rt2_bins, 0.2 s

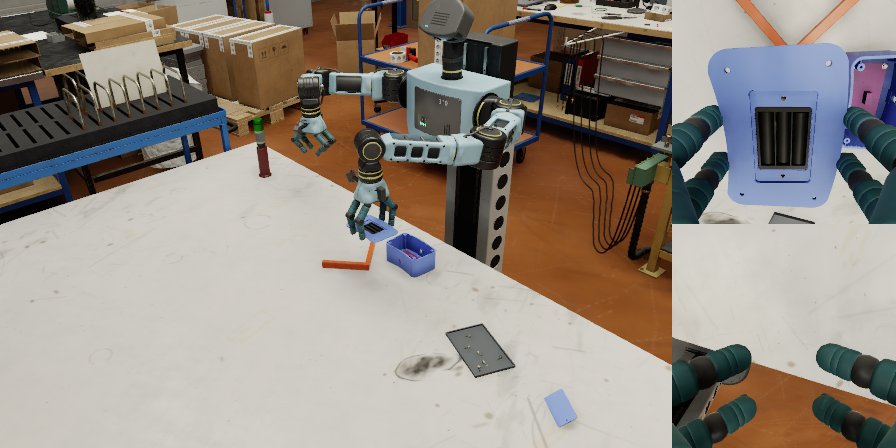R 433 -235 166, 0 0 -100, 34 -94 0, 35, tips 19 -26 110, 19 26 110, -19 26 110, -19 -25 110. L 594 231 163, 0 1 -100, -100 3 0, 77, tips 19 46 131, 19 -47 131, -19 -47 131, -19 47 131. Base. Camera 1422 1207 929, -51 -70 -51, -78 62 -6

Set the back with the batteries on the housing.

0 128 128 128 128 128 128 174 128 128 128 128 128 128 128 128 128 128 128 128 106 132 118 128 128 128 113 128 128 128 128 128 128 128 128 128 128 128 128 128 128 128
